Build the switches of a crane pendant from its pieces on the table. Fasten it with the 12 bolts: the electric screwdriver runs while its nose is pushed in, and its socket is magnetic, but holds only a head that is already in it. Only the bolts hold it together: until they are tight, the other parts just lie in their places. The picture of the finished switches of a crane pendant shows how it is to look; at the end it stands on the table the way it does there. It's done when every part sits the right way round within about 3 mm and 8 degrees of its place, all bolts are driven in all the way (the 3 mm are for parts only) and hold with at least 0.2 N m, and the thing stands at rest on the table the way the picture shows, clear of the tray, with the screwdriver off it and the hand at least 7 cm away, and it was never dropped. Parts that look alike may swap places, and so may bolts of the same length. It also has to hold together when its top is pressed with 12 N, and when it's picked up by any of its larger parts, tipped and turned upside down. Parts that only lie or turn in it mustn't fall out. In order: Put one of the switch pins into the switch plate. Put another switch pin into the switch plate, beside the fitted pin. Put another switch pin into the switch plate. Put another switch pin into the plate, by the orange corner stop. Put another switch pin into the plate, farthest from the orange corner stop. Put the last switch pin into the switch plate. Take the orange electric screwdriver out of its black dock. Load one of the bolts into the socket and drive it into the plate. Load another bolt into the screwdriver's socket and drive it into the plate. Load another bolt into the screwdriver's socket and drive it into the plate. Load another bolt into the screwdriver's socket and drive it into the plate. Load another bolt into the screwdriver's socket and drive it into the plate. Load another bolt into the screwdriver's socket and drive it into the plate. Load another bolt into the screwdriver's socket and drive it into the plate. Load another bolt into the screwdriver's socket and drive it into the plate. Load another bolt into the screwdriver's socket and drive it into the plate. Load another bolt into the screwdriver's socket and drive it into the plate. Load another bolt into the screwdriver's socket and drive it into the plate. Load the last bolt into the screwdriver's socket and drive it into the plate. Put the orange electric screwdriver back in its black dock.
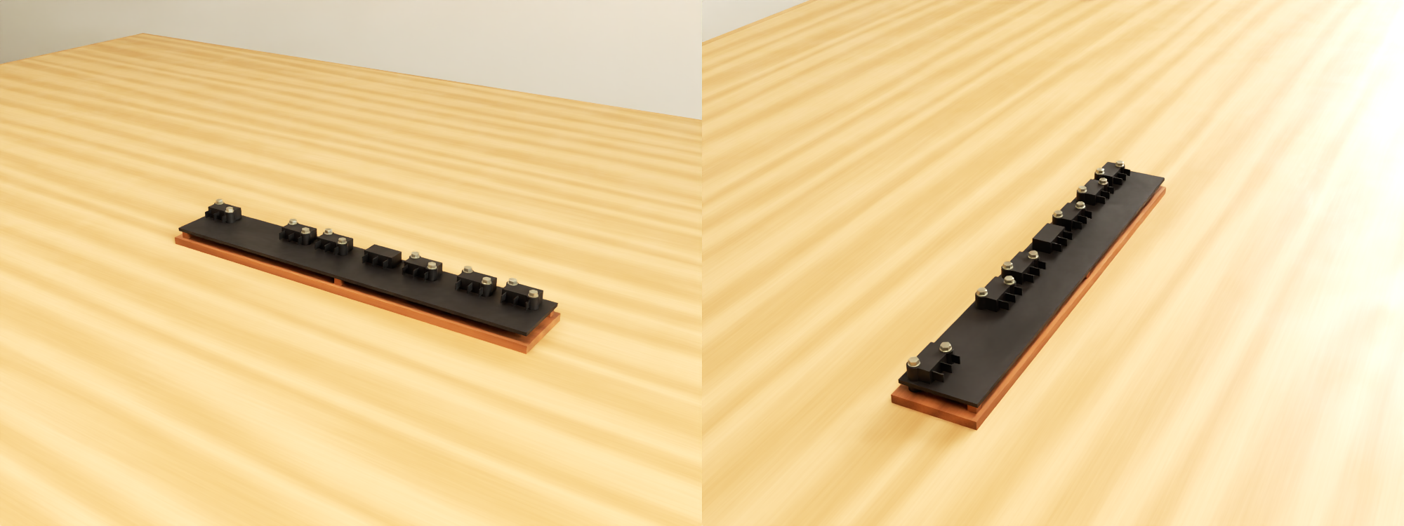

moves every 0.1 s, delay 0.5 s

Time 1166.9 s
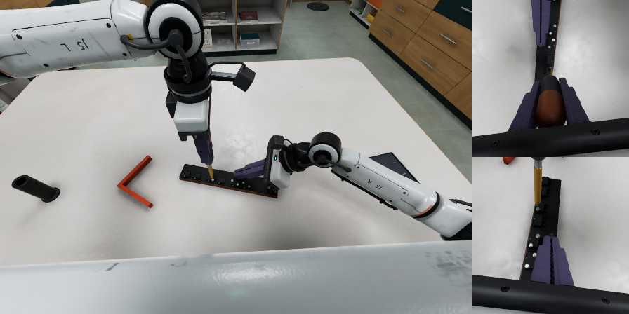C556 R501624317430570515521500598002e609583263 L483588312500600500505500400032e410525295

R482490499500490518500 L493487505500448501500
R476491499500489522500 L494488505500451501500
R474491498501489524500 L495489504500455500500
R475490498501489525500 L496491502500466500500
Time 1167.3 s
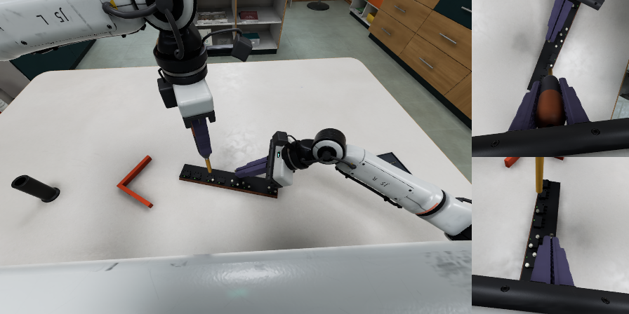C556 R502620317429569514520501598002e610582264 L482580313500600499541499409032e409521294

R476490498501489525500 L497494501500481500500
R479490498502491521500 L499498501500492500500
R482492498502495514500
R485495498501497507500
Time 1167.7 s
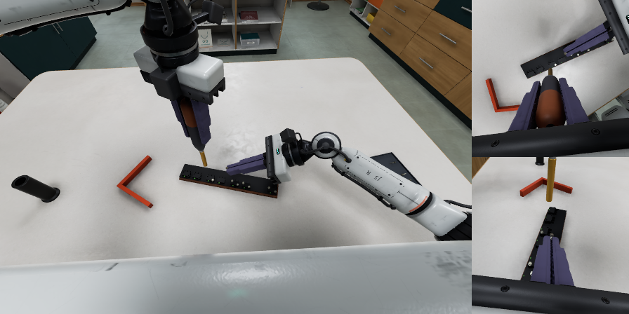C556 R493616316412547501504505600002e608585262 L479575314500600500592500462032e408517292

R486497498 L500499499
R489498499
R493498499500500500500
hold
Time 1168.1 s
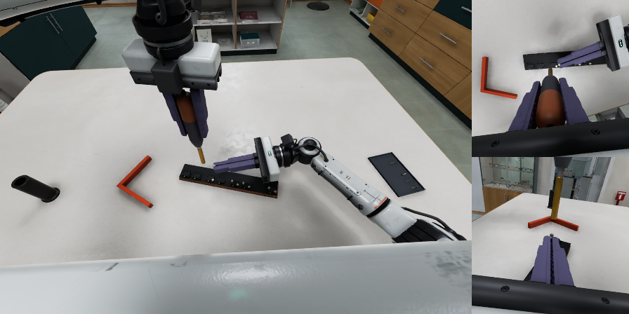C556 R484611316402515488488501599002e594595262 L478573315500600499599499487032e407515292

hold
hold
R500500500
hold
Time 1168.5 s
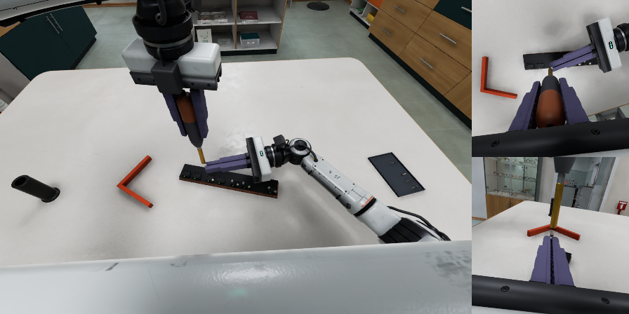C556 R478610315402511486486500599002e588597263 L478573315500600500599499487032e407515292

hold
hold
L500499500500499500500
hold
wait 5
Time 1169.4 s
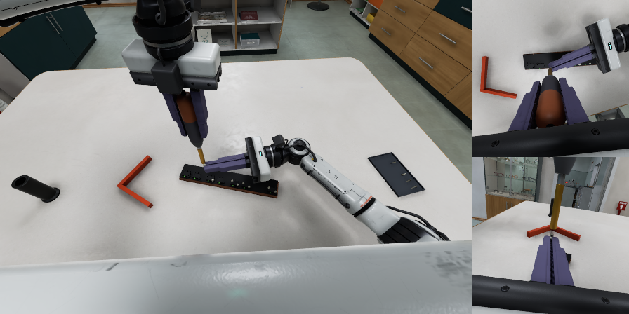C556 R478610315402511486486500599002e588597263 L478573315500600499599499488032e407515292

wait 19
L500500500
L500501500
L500502500
L500503500
L500504500
L500504500
L500503500
hold
R500499500 L500500499500504500500
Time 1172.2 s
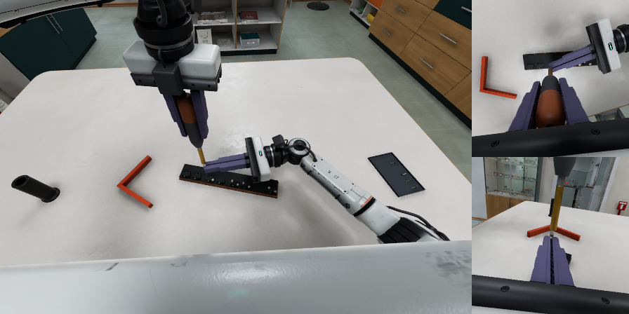C556 R478610315402511486486500599002e588597263 L478574315500600499599499488032e407515292

L500500500500512500500
L500500500500523500500
R500499500500500501500 L500500499500537500500
L500500499501547500500
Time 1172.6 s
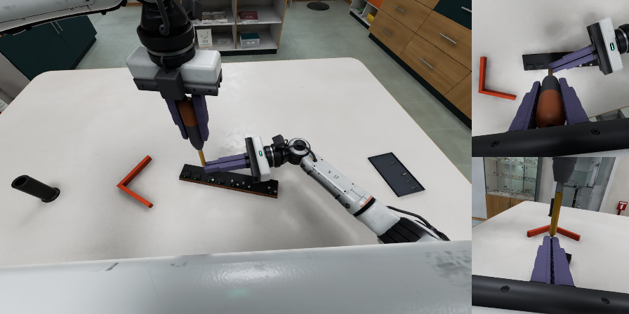C556 R478610315402511486486500599002e588597263 L478576315500600499599499488032e407516292

L500500499500551500500
L500500500500552500500
L501500499500549500500e501503501
L501500499500541501500
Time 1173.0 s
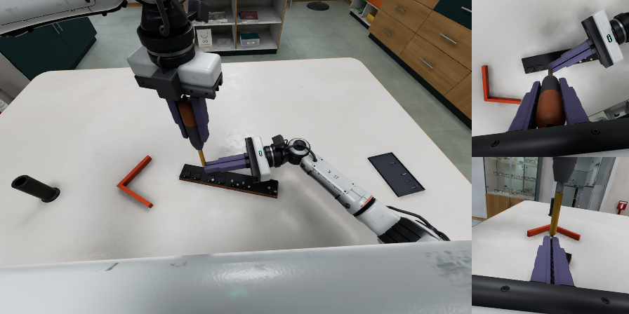C556 R478610315402511486486500599002e588597263 L478576315501600499595499469032e407517292

L500500499500527501500
L499501500500514500500
L499501500500506500500
hold
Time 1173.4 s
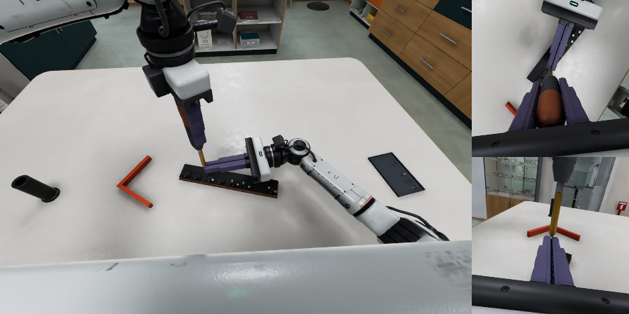C556 R478610315402510486486500599002e588597263 L478576315500600500548500412032e407520293

hold
hold
hold
hold
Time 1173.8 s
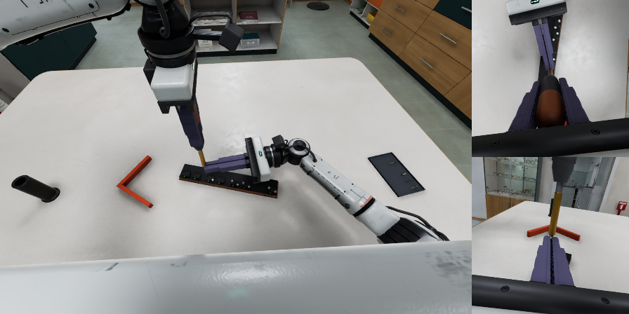C556 R478610315402511486486500599002e588597263 L478576315500600500506500400032e407521293

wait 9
L500500500
hold
L500499500500496500500
L500500501500488500500
L500500501500478500500
L500500500500469500500
L500500500501463500500
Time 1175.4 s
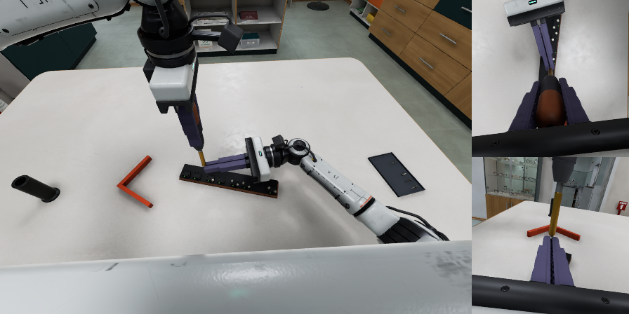C556 R478610315402511486486500599002e588597263 L478576315500600500505500400032e407521293

L500500500500460501500
L500499500500459500500
L500499500500460500500e499492498
L500499500500461500500
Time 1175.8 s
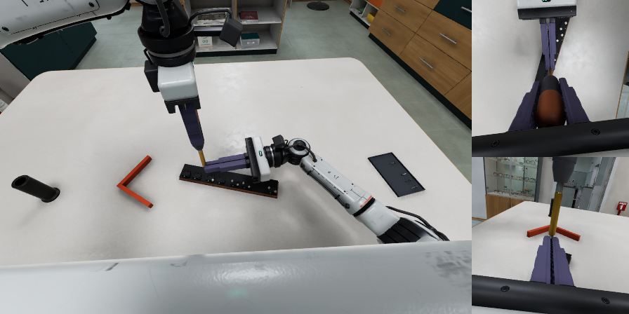C556 R478610315401510486486500599002e588597263 L478576315500600499529499404032e407521293

L500499500500463500500
R500500500 L500499500500471500500
L500499500500482500500
L500499500500491501500
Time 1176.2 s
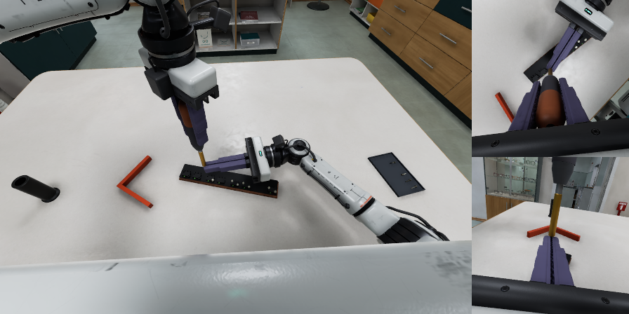C556 R478610315401510486486500599002e588597263 L478576315500600499579499438032e407519292

hold
L500500500
L499500500500500500500
hold
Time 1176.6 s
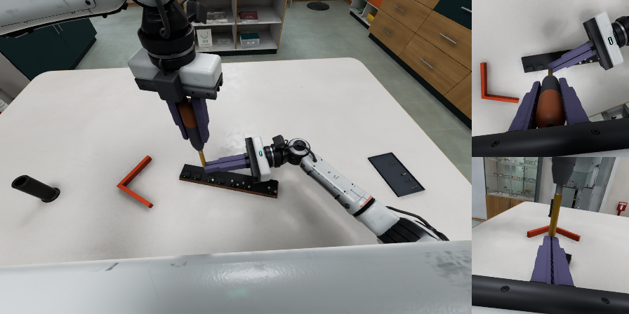C556 R478610315401510486486500599001e588597263 L478576315501600500598499482032e407517292

hold
hold
hold
hold
